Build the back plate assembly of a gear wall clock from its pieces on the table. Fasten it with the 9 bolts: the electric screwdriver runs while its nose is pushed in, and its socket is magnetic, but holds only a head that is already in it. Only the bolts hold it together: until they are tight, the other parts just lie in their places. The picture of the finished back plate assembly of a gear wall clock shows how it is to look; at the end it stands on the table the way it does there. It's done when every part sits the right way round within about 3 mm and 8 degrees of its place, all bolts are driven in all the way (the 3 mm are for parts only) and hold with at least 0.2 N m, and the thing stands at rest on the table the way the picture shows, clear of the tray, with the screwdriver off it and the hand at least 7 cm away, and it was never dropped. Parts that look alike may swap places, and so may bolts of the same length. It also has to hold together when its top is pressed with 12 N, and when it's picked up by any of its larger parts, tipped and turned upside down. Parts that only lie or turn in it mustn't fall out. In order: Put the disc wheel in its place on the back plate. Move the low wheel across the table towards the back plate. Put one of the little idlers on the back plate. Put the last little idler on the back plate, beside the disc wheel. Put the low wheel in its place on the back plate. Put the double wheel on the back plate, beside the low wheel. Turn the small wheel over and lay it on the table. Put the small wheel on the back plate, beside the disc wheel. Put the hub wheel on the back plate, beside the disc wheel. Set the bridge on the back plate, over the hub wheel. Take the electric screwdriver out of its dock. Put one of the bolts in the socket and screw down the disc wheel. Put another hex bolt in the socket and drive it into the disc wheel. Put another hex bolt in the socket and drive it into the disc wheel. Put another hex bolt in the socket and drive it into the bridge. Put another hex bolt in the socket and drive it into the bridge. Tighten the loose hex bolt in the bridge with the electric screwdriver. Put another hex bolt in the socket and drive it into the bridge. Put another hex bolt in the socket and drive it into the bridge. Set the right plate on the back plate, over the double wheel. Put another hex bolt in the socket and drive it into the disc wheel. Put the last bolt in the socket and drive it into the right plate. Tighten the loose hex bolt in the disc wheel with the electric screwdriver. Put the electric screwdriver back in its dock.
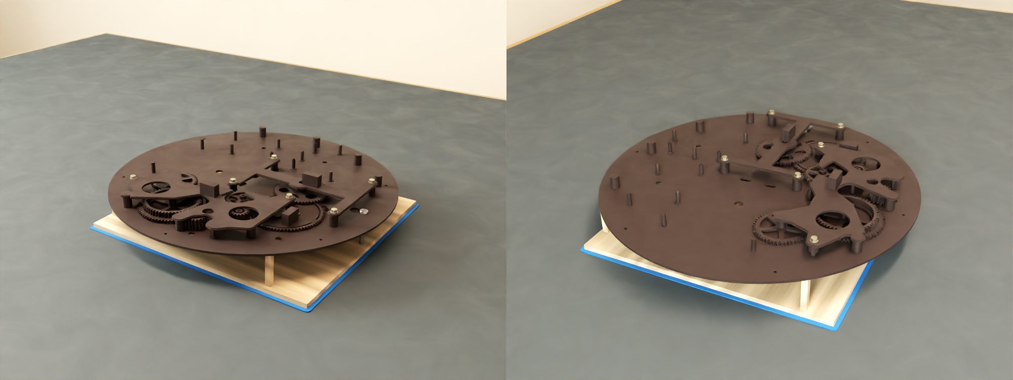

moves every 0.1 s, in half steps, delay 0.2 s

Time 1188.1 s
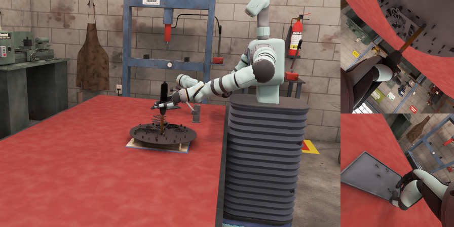C514 R515613778501600500468500595002t515528590i515551592m505536562e595583771 L491573592425517436560477423000t514442596i517438606m504469601e594527569

hold
hold
hold
hold
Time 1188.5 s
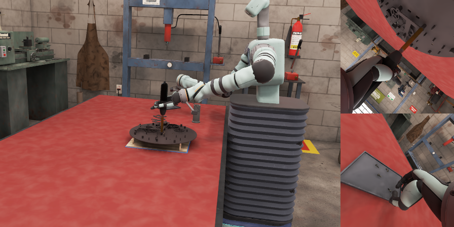C514 R515613778501600500468500595002t515528590i515551592m505536562e595583771 L491573592425517436560477424000t514442596i517438606m504469601e594527569

hold
hold
hold
L502502500
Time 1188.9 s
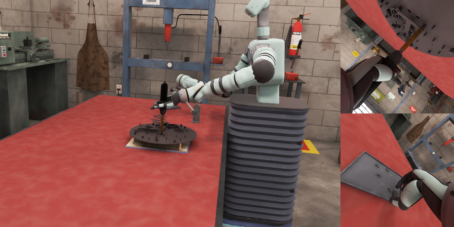C514 R515613778501600500468500595002t515528590i515551592m505536562e595583771 L491573592425517436560477424000t514442596i517438606m504469601e594527569

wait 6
L502502502
hold
hold
L504496499
L504486501
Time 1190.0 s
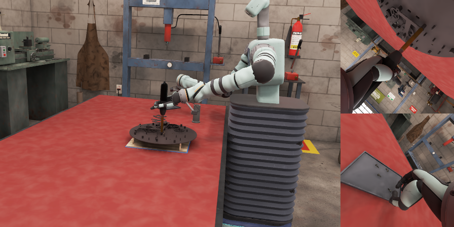C514 R515613778501600500468500595002t515528590i515551592m505536562e595583771 L491574592425517436560477423000t514442596i517438606m504469601e594527569

L504478501
L502472500
L502474502
L505486503
